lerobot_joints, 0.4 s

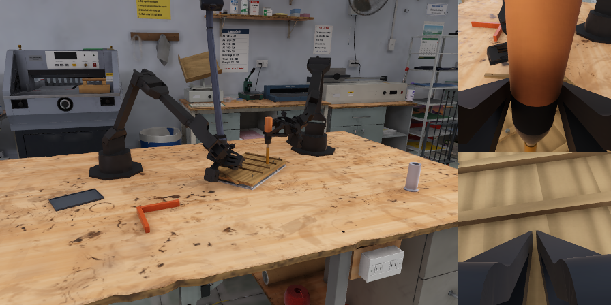R joints 46 30 98 60 57 -114, 281 -30 796, -41 62 -67, 84 55 0, 3. L joints 40 -2 134 110 45 46, 286 101 925, 9 -95 -30, -100 -10 0, 30. Camera 1417 -471 1230, -90 33 -29, 34 94 1
{"right_j1.pos": 45.8, "right_j2.pos": 29.9, "right_j3.pos": 98.4, "right_j4.pos": 59.8, "right_j5.pos": 57.3, "right_j6.pos": -114.2, "right_grip.pos": 4, "left_j1.pos": 40.4, "left_j2.pos": -1.6, "left_j3.pos": 134.2, "left_j4.pos": 109.9, "left_j5.pos": 44.9, "left_j6.pos": 46.5, "left_grip.pos": 45}

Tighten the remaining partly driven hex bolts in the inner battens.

{"right_j1.pos": 45.8, "right_j2.pos": 29.9, "right_j3.pos": 98.4, "right_j4.pos": 59.8, "right_j5.pos": 57.3, "right_j6.pos": -114.2, "right_grip.pos": 4, "left_j1.pos": 39.8, "left_j2.pos": -0.8, "left_j3.pos": 133.9, "left_j4.pos": 108.9, "left_j5.pos": 46.4, "left_j6.pos": 46.3, "left_grip.pos": 30}
